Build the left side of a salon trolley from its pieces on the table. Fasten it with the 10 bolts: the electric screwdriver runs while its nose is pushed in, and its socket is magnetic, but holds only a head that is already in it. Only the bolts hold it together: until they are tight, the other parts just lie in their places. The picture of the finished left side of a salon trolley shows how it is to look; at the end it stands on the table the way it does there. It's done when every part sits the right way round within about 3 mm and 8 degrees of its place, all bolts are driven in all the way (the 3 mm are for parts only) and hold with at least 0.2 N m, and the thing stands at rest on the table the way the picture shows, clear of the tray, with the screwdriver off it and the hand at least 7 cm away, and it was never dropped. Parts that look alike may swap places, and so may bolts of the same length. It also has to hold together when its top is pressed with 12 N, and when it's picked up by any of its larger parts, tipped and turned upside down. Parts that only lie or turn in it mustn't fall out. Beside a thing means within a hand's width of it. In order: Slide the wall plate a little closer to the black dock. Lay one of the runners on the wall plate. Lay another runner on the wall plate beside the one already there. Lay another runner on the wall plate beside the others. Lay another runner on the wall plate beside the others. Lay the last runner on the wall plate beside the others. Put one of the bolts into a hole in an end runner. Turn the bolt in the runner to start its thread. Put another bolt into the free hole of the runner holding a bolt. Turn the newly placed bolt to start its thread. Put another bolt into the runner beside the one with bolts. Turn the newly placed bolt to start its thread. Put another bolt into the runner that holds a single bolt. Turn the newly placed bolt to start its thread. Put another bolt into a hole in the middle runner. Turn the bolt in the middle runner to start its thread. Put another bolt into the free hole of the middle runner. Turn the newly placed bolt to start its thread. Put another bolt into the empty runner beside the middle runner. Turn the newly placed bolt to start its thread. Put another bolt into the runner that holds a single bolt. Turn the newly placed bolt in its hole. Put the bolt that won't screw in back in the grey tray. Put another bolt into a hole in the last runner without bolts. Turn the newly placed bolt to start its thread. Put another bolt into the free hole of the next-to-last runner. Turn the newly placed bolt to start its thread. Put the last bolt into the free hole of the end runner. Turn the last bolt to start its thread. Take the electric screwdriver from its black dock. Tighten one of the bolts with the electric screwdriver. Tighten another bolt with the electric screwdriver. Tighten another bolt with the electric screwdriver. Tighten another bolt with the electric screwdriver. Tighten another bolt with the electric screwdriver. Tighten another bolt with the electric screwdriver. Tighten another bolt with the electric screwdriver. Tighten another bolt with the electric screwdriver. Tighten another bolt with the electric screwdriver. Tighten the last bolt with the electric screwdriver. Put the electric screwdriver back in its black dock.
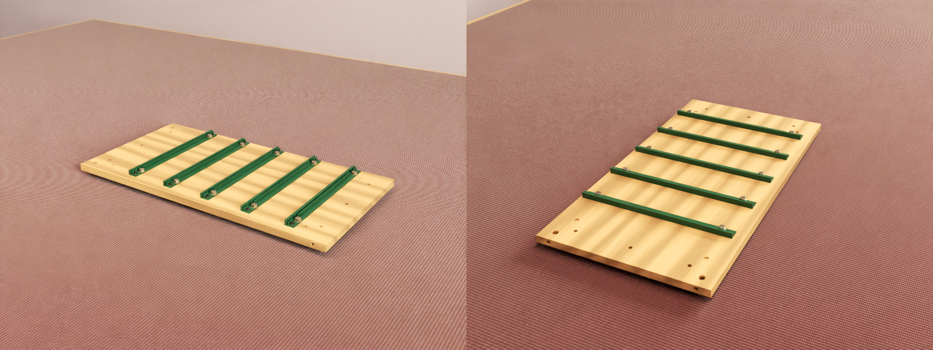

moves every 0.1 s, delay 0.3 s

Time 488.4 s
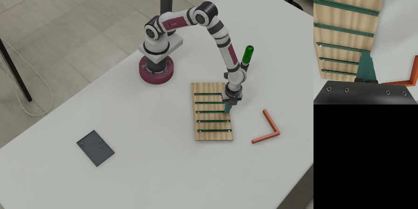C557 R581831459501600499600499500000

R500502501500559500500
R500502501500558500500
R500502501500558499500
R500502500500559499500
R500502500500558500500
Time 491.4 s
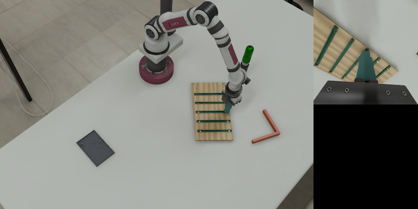C557 R582831459500600499547499412000

R500502501500559500500
R500501501500545500500
R500499500500522500500
R498497501
R497494502
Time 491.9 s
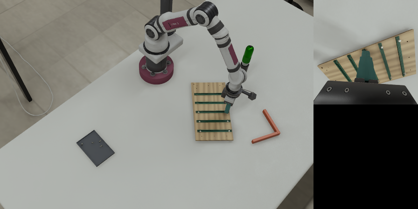C557 R582831458500600500448500414000

R495493504
R494494504
R495496503
hold
hold
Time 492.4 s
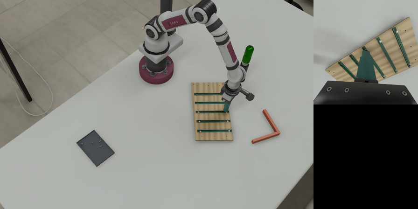C557 R580828459500600500440500420000

hold
hold
hold
hold
hold
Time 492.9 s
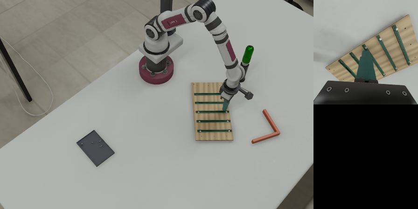C557 R579828460500600500440500420000

hold
hold
hold
hold
hold
